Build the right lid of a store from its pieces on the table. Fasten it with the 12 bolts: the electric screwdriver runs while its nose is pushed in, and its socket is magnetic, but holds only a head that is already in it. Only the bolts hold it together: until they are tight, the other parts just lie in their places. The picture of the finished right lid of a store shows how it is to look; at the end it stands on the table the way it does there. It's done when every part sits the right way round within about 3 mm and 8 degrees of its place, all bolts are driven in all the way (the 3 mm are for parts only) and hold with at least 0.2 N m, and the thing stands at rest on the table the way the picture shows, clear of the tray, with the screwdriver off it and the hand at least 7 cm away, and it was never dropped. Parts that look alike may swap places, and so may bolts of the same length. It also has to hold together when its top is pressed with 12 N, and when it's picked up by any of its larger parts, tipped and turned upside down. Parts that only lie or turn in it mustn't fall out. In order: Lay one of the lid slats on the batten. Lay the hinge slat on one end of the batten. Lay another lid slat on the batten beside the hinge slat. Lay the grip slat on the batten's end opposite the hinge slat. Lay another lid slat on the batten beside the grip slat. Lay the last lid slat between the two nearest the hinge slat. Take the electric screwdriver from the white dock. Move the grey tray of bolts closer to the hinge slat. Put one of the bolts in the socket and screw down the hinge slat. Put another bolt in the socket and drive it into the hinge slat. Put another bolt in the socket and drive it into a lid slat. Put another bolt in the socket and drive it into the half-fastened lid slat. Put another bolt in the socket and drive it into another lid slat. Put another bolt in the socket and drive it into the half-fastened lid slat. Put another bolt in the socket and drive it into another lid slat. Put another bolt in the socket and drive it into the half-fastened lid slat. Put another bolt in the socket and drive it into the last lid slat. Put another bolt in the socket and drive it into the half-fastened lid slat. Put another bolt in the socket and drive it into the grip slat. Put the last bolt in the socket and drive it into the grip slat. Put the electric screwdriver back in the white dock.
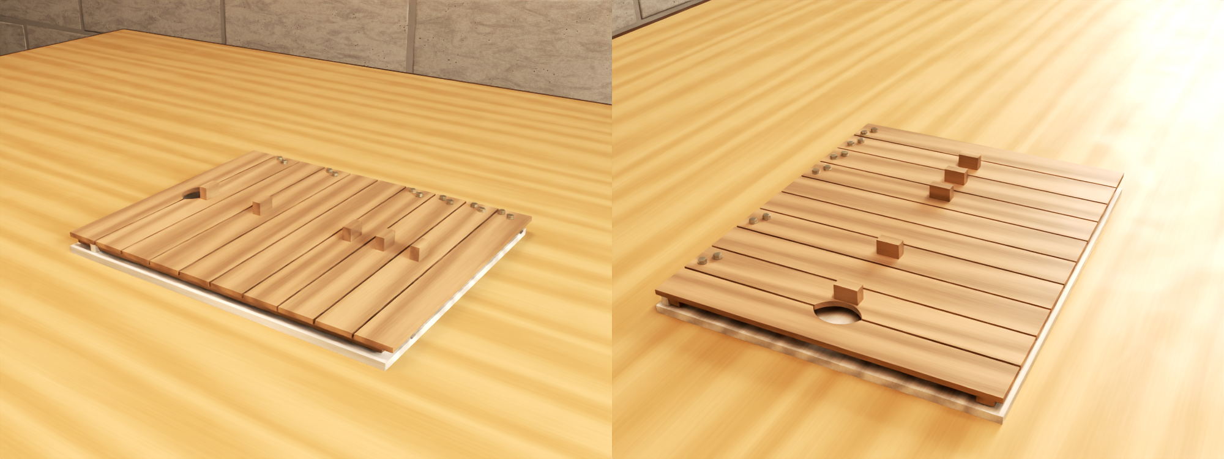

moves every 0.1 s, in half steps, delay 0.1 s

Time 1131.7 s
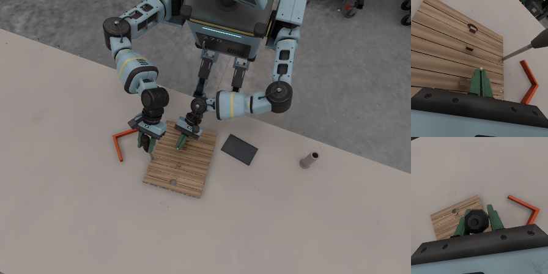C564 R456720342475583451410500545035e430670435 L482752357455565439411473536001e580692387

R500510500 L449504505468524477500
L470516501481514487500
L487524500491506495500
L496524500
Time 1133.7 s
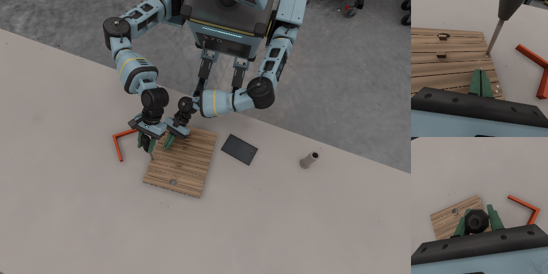C564 R456721342475583450410500545035e430670435 L470756358454557432417501556001e566694391

hold
hold
hold
R498510499
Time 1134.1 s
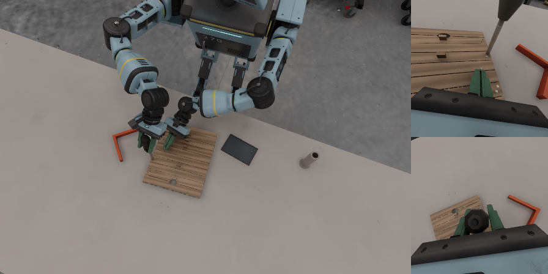C564 R456721342475583450410500545035e430670435 L470756358454557432417501556001e566694391

hold
hold
R500504500
R500496500
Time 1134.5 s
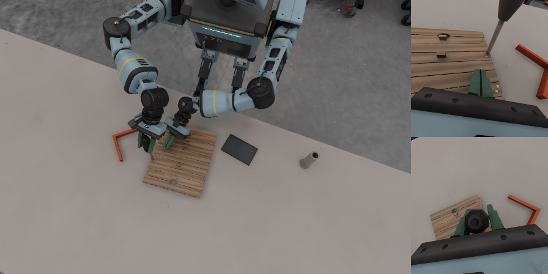C564 R456721342476583450410500544035e429671435 L470756358454557432417501556001e566694391

R498488499e504486500
R498478499
R500466500
R502470501
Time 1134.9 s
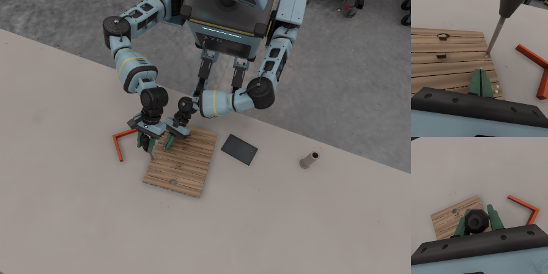C564 R455718342476584451411500545035e430668435 L470756358454557432417500556001e566693391

R501480498 L502508501
R501490498
hold
hold
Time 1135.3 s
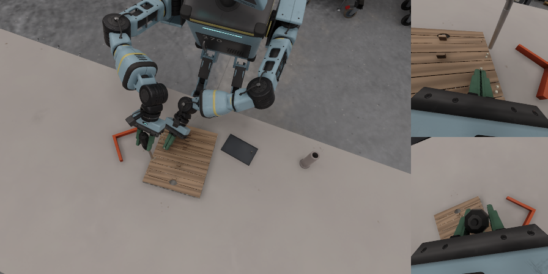C564 R456714342475584451411500545035e430667435 L470756358454557432417501556001e566694391

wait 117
R500490500 L503500499
R501478503 L499490497502504501500
R517464511 L490480481502518501500
R535458520 L479478464499532502500e519474490
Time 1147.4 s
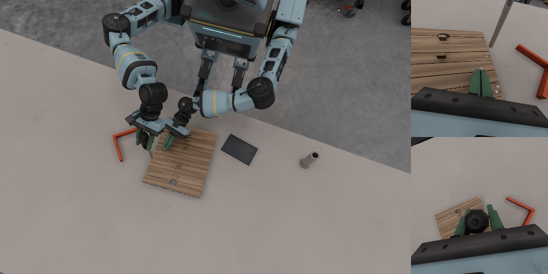C564 R456712342476584451411500545035e430666436 L470756357454557432418500557001e566693391

R540464519 L480480463499530504500
R530482516 L488484476501522503500
R516492508 L493488489
L497492497500504500500
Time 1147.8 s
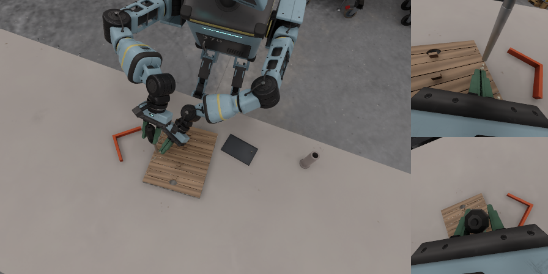C564 R463706346475583451411500545035e432662436 L466752351440557443430499572001e569689389

hold
hold
hold
hold
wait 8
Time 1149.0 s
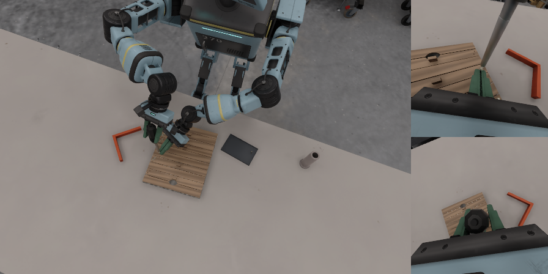C564 R463706346475584451411500545035e432662436 L466751350439557444432499573001e569688389

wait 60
L500498500
L498492499500496500500
L498488499500494500500
L498488499500492500500
L500492500
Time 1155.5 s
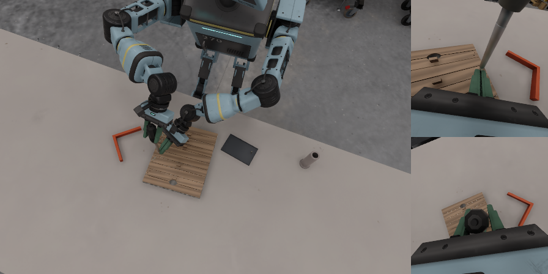C564 R463706346475584451411500545035e432662436 L466749350441557442430499571001e569687389

L499494502
L502496501500498500500
L502496501
hold
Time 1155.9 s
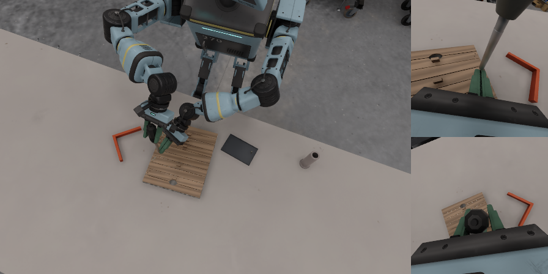C564 R463706346475584451411500545035e432662436 L466748350443557441428499569001e568686389

L500498500
L500498500
L501498498
hold
L499498497
hold
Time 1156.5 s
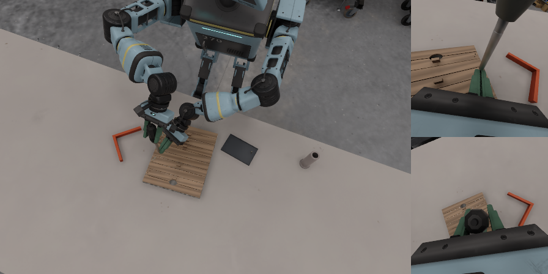C564 R463705346476584451411500545035e432662436 L466748350443557441428499569001e568686389

L497500501
hold
L499498502
L501498503
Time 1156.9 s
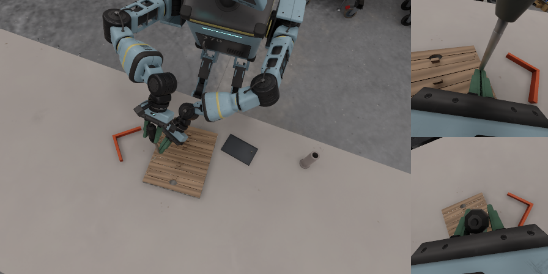C564 R463706346475583451411500545035e432662436 L465748350443557441428499569001e568686390

hold
L502498501
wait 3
L500500500
hold
hold
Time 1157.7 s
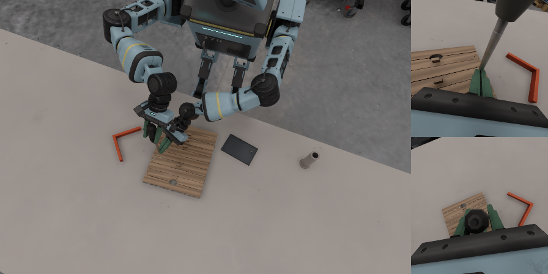C564 R463705346476584451411500545035e432661436 L466748350443557441428499569001e568686389

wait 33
L500500500
hold
L499502502
hold
hold
hold
hold
hold
hold
hold
hold
hold
hold
hold
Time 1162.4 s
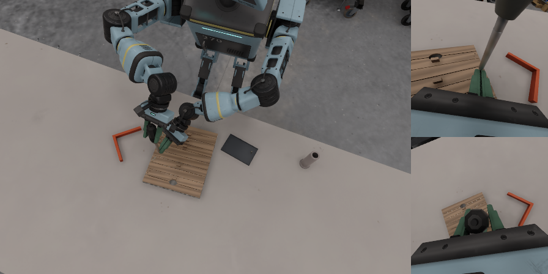C564 R463706346475584451411500545035e432662436 L466748350443557441428499569001e568686390

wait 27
L501498498
hold
L500500500
L502502501
hold
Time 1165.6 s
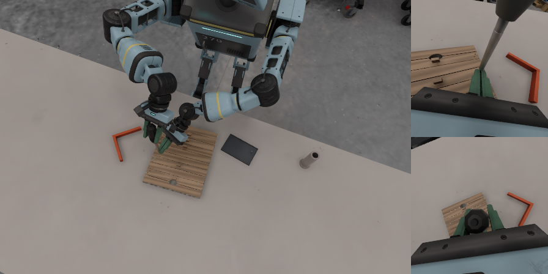C564 R463706346475584451411500545035e432662436 L466748350443557441428499569001e568686389

L502498501
hold
L499496502
L500496500
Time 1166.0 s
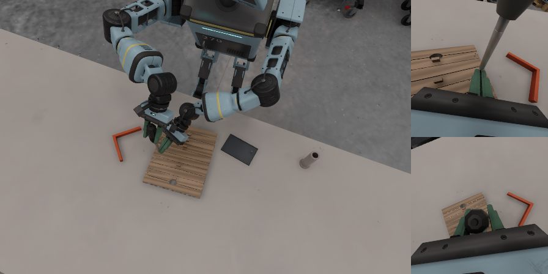C564 R463706346476584451411500545035e432662436 L466748350443557441428499569001e568686389

hold
L501496498
L499496497
hold
L498498499
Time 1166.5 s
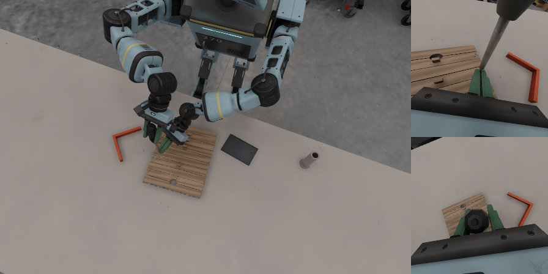C564 R463705346476583451411500545035e432661436 L466747350443557441428499569001e568686389

L497498501
hold
L499498504
L501500503499506502500
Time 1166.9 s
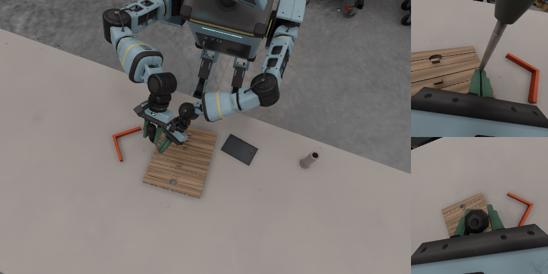C564 R463705346475583451411500545035e432661436 L465747350443557441428499569001e568686390

R502498501 L502500501499512502500
L503500499500518500500
L502500501500518500500
hold
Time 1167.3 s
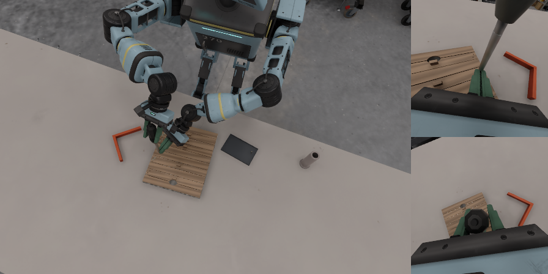C564 R463706346475583451411500545035e432661436 L466747350438556446433499575001e570685389

L500500500500494500500
L500500500500484500500
L500500500498482499500
L500500500500482500500
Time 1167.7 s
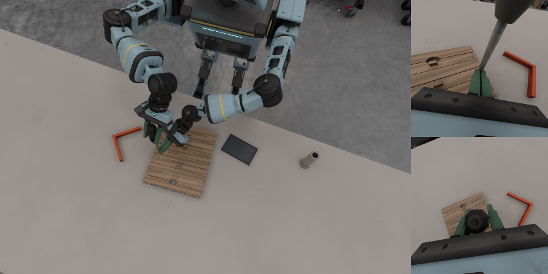C564 R463706346475584451411500545035e432661436 L466747350438556445432499574001e570686389

L500500500500480500500
L500500500500480500500
L499500502500482500500
L499500502500486500500
